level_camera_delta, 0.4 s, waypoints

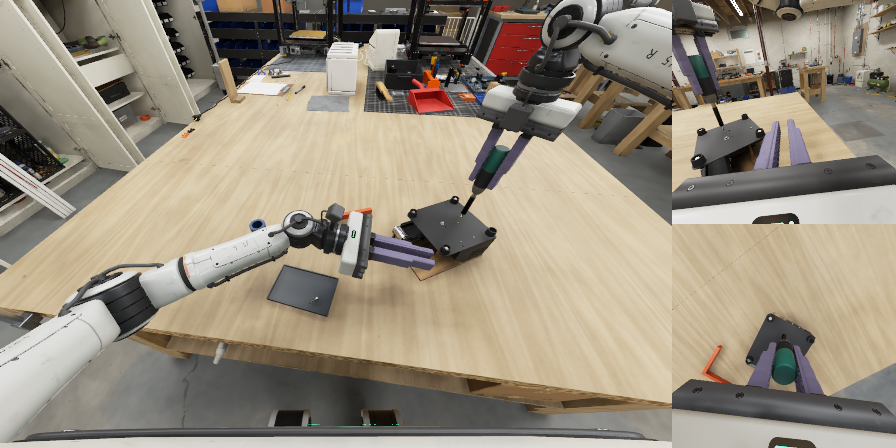R 326 300 404, 0 100 0, 67 0 -74, 30. L 178 377 246, 97 14 -18, -18 0 -98, 14. Base. Head 0 48. Camera 508, 0 74 67, 100 0 0

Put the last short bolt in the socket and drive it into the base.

R500504500501499500470 L500505500501500500500 B500500500
